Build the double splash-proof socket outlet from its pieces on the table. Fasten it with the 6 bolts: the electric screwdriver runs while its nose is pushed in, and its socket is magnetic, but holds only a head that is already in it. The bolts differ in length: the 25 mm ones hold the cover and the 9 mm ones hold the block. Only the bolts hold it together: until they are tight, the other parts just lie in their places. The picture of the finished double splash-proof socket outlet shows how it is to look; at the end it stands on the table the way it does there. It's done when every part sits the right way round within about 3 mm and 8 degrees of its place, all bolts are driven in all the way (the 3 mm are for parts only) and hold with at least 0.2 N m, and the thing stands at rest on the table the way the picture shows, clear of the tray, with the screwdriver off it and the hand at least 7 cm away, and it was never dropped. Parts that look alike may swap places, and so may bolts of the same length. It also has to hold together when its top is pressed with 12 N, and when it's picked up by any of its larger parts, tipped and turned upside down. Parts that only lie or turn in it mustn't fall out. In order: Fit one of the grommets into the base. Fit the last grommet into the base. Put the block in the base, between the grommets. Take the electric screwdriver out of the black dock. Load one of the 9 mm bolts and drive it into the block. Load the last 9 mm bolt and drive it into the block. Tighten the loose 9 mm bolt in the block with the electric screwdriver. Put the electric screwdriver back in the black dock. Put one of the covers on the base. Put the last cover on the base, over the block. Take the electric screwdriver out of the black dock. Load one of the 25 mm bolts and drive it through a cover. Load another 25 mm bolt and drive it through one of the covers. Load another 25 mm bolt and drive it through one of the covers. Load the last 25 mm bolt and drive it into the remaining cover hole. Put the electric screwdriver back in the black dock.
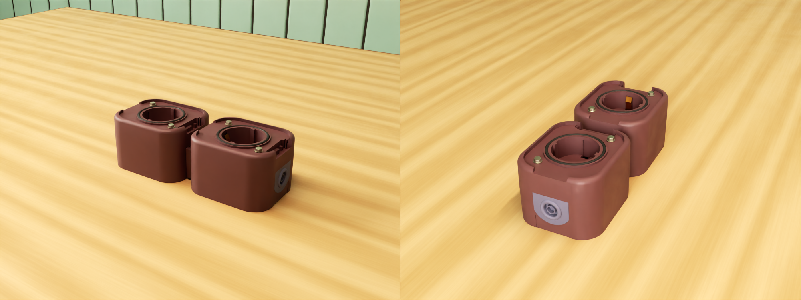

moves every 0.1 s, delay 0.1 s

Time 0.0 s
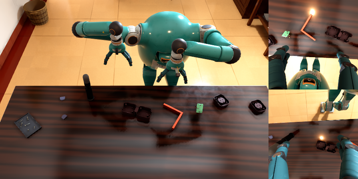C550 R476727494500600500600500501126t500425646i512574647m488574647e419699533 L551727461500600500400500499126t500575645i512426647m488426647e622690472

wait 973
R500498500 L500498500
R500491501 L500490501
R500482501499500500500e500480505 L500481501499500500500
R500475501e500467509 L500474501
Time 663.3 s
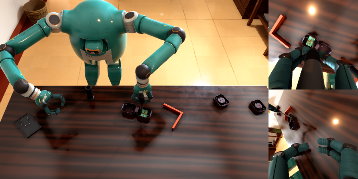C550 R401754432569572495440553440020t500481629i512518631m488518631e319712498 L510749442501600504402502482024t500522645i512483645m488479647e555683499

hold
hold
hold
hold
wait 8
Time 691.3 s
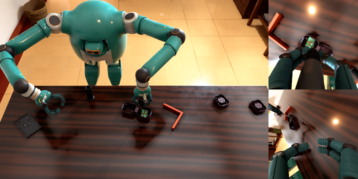C550 R401754432569572495440553440020t500481629i512518631m488518631e319712497 L511755442501600504402502482024t500522645i512483646m488479647e555685499

hold
L500502501
hold
hold
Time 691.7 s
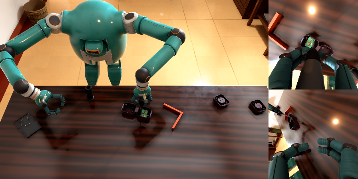C550 R401754432569572495440553440020t500481629i512518631m488518631e319712497 L510755443501600504402502482024t500522645i512483646m488479646e555685499

hold
hold
hold
hold
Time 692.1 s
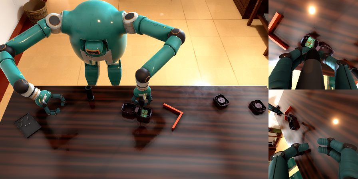C550 R401754432569572495440553440020t500481629i512518631m488518631e319712497 L510755443501600504402502482024t500522645i512483646m488479646e555685499

hold
Li500513495
hold
hold
hold
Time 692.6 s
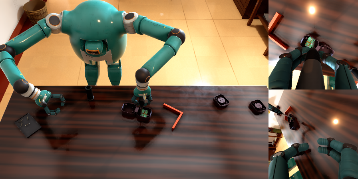C550 R401754432569572495440553440020t500481629i512518631m488518631e319712497 L510755443501600504402502482024t500522645i512483646m488479646e555685499

hold
hold
hold
hold
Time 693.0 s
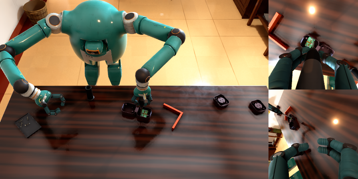C550 R401754432569572495440553440020t500481629i512518631m488518631e319712497 L510755443501600504402502482024t500522645i512483645m488479646e555685499

hold
hold
hold
hold
